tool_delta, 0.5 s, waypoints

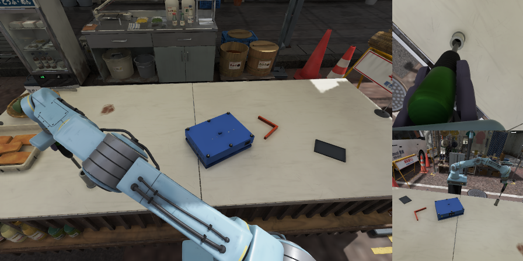R -478 512 445, -30 94 16, 44 -1 90, 31. Base. Camera 803, 0 72 70, 100 0 0

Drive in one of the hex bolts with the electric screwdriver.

R491514495500500500470
